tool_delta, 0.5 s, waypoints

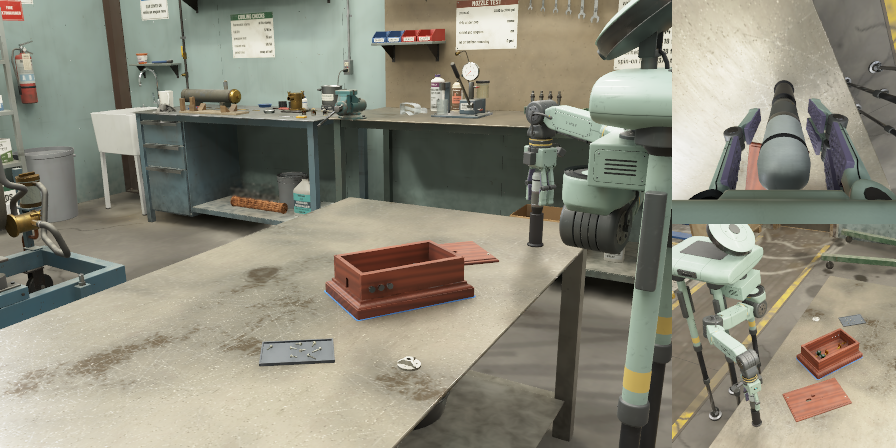R 579 449 1841, 0 100 0, 38 0 -93, 60. Base. Camera 1359, -1 27 96, 100 3 0

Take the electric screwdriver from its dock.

R500500499500500500440
